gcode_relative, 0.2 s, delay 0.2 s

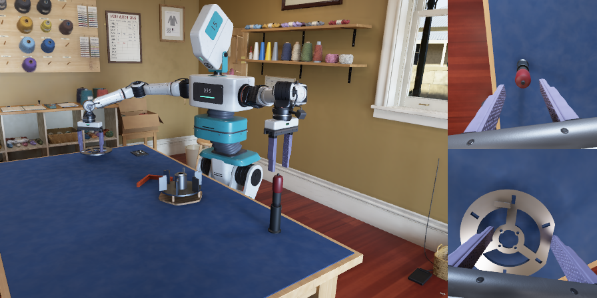R 426 -660 55, 0 -1 -100, 58 -81 1, 110. L 459 621 248, 0 0 -100, 99 -12 0, 66. Base. Camera 1505 1232 622, -75 -61 -26, -64 77 3

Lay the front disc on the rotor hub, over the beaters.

T1 G91 G1 X-11.4 Y36.5 Z13.2 A-0.4 B0.0 C-2.2 S99.7
